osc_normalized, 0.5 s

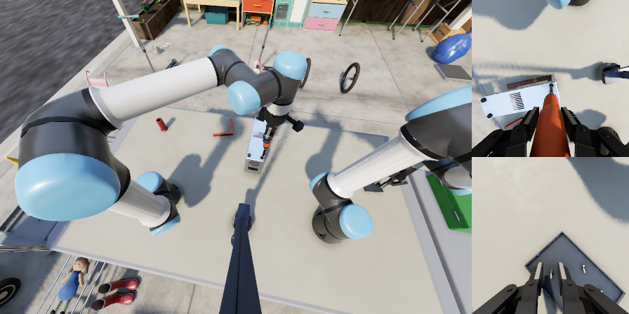R 330 -703 45, -36 26 -90, 58 81 0, 22. L 295 -53 347, 0 -1 -100, -96 26 -1, 42. Camera -95 12 846, 48 9 -87, 18 -98 0

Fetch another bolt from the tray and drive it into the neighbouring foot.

[0.000, 0.000, 0.000, 0.000, 0.000, 0.000, 0.47, 0.003, 0.014, -0.051, 0.000, 0.000, 0.000, 0.24]
